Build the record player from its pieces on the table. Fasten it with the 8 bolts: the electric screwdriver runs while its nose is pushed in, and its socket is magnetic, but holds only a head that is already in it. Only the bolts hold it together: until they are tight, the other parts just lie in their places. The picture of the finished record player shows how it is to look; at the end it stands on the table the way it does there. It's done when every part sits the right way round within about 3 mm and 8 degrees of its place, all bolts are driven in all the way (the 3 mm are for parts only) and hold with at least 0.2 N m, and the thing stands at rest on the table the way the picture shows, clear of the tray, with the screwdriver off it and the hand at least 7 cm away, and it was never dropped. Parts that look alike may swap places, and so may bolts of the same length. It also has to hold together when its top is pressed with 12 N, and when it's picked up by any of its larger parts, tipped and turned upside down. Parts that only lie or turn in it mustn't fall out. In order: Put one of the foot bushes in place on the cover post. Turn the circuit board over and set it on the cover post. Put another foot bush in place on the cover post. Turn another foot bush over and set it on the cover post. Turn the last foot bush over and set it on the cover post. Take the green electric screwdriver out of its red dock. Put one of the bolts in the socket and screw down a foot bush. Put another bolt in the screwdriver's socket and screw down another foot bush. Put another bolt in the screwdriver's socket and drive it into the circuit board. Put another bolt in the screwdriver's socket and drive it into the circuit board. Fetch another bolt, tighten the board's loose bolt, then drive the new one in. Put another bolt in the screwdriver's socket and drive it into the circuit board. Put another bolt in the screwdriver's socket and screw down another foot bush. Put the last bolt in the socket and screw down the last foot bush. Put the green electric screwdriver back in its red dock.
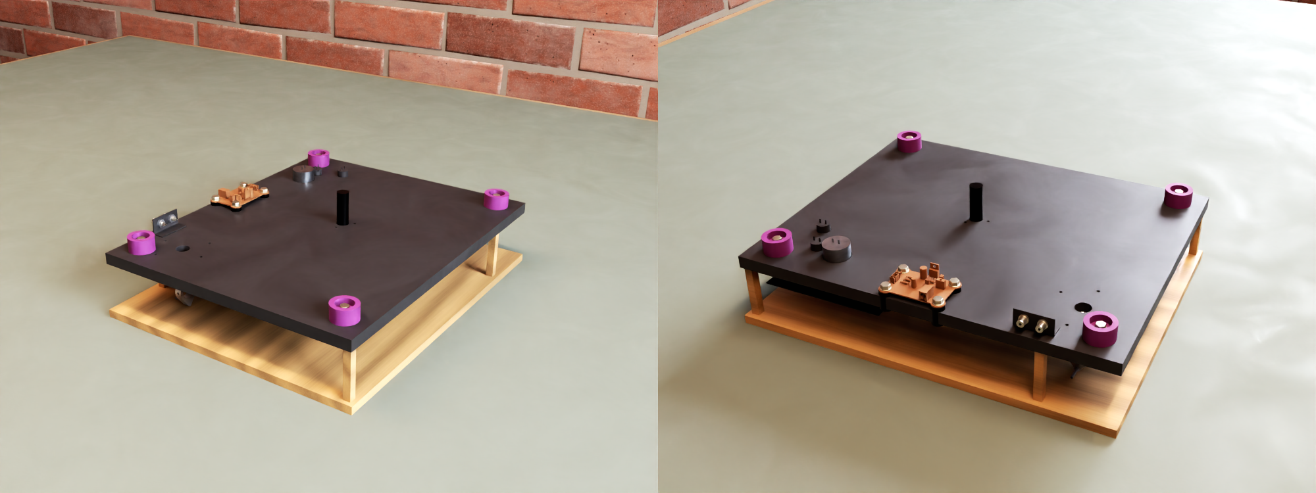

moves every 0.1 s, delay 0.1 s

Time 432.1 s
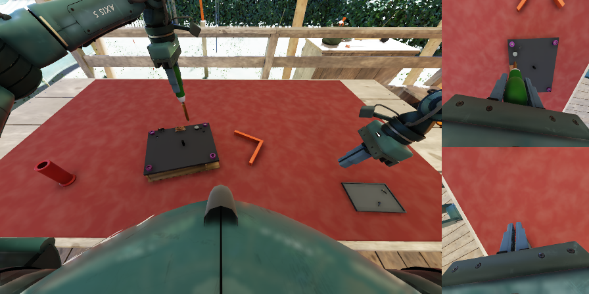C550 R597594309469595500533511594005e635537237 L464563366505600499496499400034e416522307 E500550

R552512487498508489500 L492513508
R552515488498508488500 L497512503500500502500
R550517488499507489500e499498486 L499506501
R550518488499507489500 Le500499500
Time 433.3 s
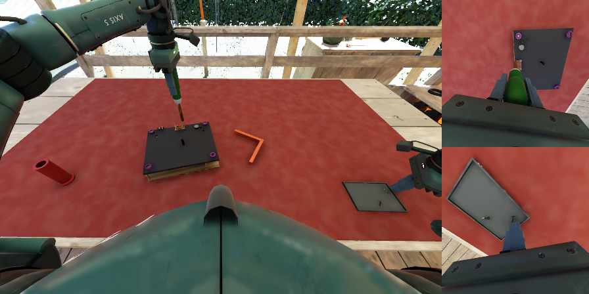C550 R639613299500600500554500584000e634534228 L462567368500600500496500400034e418523308 E500550

hold
R500500500
hold
hold
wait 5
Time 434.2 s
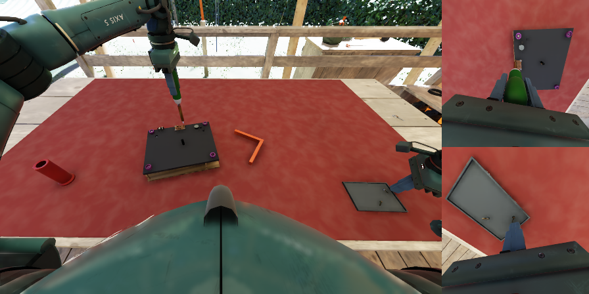C550 R639613299500600500554500584000e634534228 L462567368500600500496500400034e418523308 E500550

hold
hold
hold
hold
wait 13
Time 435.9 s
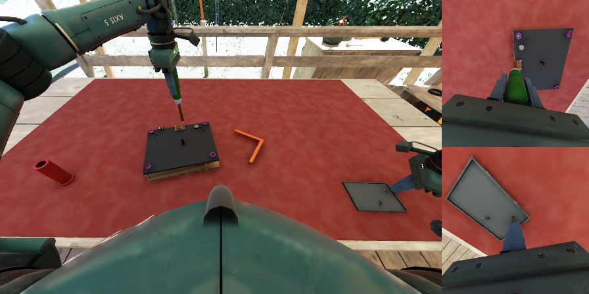C550 R639613299500600500554500584000e634534228 L462567368500600500496500400034e418523308 E500550

hold
hold
hold
hold
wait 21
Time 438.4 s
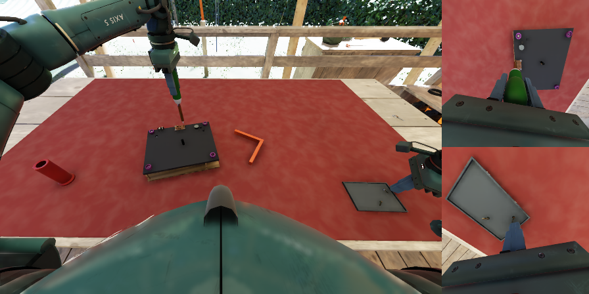C550 R639613299500600500554500584000e634534228 L462567368500600500496500400034e418523308 E500550

hold
hold
hold
hold
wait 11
